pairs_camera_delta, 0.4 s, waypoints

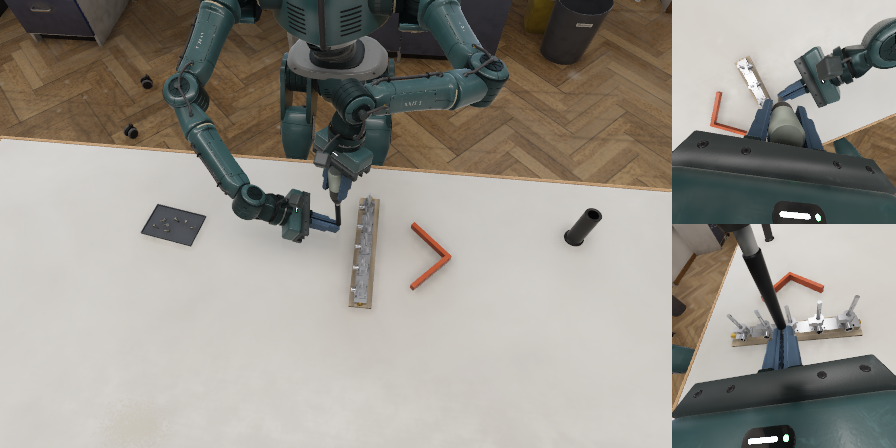R -6 5 1064, 87 25 42, 0 86 -51, 3. L -2 -72 929, -15 66 74, -72 -58 38, 32. Base. Camera 1035, -3 -52 -86

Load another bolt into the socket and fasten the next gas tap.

R: position x=+1 y=+0 z=+1 rotation rx=-0.3 ry=-0.5 rz=+0.1 grip=+15 | L: position x=+0 y=-1 z=-1 rotation rx=-0.1 ry=+0.0 rz=+0.0 grip=-32
